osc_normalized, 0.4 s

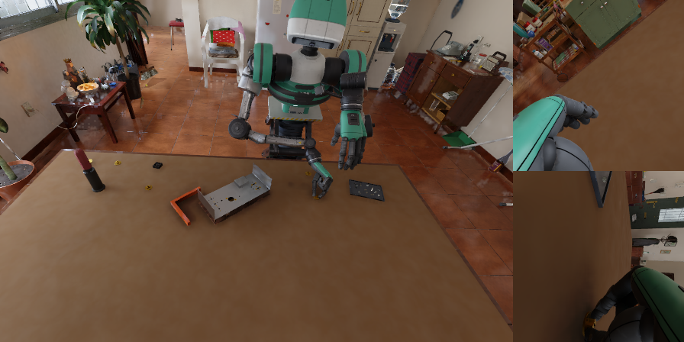R 481 61 773, 64 -31 -71, 49 87 6, 2, tips 14 34 125, 16 59 126, 6 45 63, -10 43 56, -22 42 51. L 566 35 1066, 0 0 -100, -100 0 0, 96, tips 15 12 123, 21 -106 124, 4 -106 125, -13 -107 122, -28 -104 102. Base. Camera 1153 -268 1515, -74 6 -68, 1 100 7

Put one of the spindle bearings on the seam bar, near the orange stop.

[0.036, -0.159, 0.164, 0.065, 0.133, -0.041, 1.00, -0.003, -0.024, 0.006, -0.005, 0.022, 0.013, 0.000, -0.003, 0.011, 0.001, -0.002, 0.007, 0.000, 0.000, 0.000, 0.000, 0.000, 0.000, 0.000, 0.000, 0.000, -1.00, 0.000, 0.000, 0.000, 0.000, 0.000, 0.000, 0.000, 0.000, 0.000, 0.000, 0.000, 0.000, 0.000, 0.000, 0.000, 0.000, 0.000, 0.000]
